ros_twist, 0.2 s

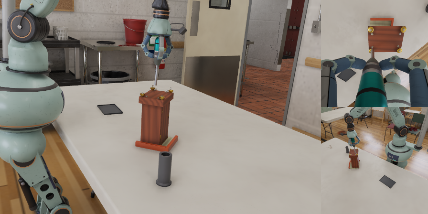R 400 -299 321, -4 0 -100, -98 -18 4, 29, tips 0 -26 133, 18 8 132, -19 8 131. Base. Camera -193 -1315 494, 50 82 -29, 86 -51 6

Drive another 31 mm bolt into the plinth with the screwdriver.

twist: {linear: {x: 0.000, y: 0.000, z: -0.018}, angular: {x: 0.00, y: 0.00, z: 0.00}}
gripper: {position: 0.013}
thumb: {thumb_x: 0.000, thumb_y: 0.000, thumb_z: 0.000}
index: {index_x: 0.000, index_y: 0.000, index_z: 0.000}
middle: {middle_x: 0.000, middle_y: 0.000, middle_z: 0.000}
cmd_vel: {linear: {x: 0.000, y: 0.000}, angular: {z: 0.00}}
